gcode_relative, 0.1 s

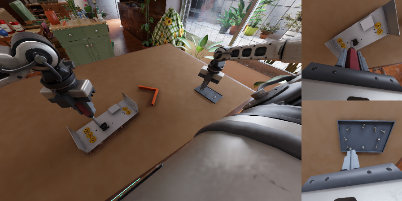R 315 -563 41, 2 9 -100, -95 -30 -4, 2. L 403 39 166, 0 0 -100, -50 -87 0, 28. Base. Head -33 50. Camera 104 -42 468, 54 -35 -76, -55 -84 0

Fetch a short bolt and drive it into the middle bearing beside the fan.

T1 G91 G1 X-1.9 Y25.2 Z3.7 A3.1 B-2.6 C8.1 S0.1
T2 G91 G1 X0.0 Y0.0 Z0.0 A0.0 B0.0 C0.0 S0.1
